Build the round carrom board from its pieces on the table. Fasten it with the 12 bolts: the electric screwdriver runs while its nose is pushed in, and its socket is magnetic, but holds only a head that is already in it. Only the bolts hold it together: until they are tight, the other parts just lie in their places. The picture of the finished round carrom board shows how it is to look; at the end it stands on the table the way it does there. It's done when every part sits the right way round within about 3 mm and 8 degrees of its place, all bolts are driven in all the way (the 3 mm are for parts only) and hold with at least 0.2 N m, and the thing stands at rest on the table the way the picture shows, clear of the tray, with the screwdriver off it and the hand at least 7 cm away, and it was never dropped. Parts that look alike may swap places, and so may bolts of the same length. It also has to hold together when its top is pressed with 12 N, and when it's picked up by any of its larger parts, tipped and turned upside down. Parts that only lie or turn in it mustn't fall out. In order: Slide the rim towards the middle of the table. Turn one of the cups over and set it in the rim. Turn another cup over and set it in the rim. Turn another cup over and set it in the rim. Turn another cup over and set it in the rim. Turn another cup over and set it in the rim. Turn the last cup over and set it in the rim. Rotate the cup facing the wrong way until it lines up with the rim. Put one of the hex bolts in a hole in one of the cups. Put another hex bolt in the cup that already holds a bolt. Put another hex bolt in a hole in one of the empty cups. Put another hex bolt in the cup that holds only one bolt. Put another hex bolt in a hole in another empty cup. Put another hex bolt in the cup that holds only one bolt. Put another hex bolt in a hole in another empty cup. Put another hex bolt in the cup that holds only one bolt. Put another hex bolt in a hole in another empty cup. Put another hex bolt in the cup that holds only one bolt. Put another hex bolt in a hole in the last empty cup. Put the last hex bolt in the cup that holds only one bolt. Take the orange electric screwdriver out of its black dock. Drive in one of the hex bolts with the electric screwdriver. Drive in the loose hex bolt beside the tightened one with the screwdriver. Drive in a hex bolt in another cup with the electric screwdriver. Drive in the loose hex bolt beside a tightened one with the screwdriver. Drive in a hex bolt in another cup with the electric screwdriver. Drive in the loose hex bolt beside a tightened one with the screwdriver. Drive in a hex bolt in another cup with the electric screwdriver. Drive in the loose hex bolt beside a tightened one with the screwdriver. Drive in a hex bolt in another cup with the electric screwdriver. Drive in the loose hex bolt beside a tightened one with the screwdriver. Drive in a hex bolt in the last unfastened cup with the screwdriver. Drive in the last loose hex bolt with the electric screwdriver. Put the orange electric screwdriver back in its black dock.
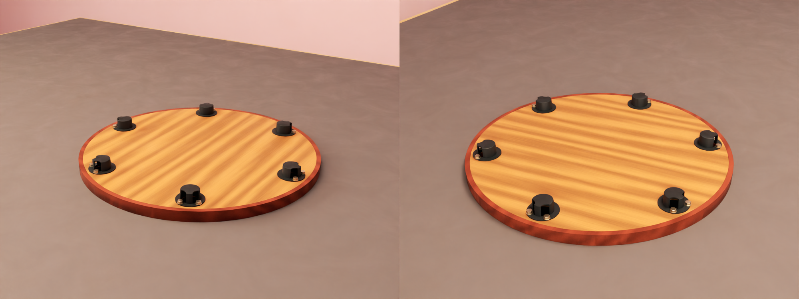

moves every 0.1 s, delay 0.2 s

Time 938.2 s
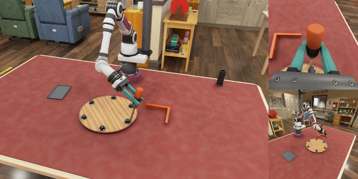C533 R510649448571556457457486411034

R510504502499500506500
R508503502500500504500
R505501501500499502500
hold
